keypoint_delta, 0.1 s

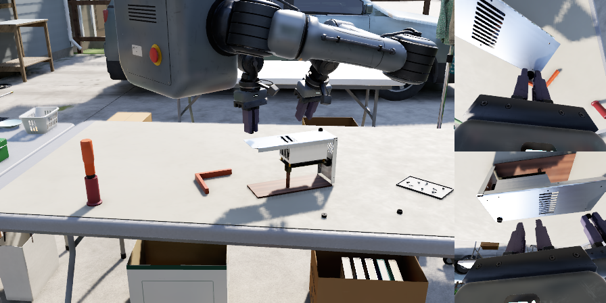R 233 398 1353, -17 90 41, -92 0 -39, 24. L 67 437 1349, 2 100 -2, -80 0 -61, 14. Base. Camera 642, -1 36 93, 100 2 0

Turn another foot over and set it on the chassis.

R503501505518515460517515463 L500511493506499515484500499 B500500500
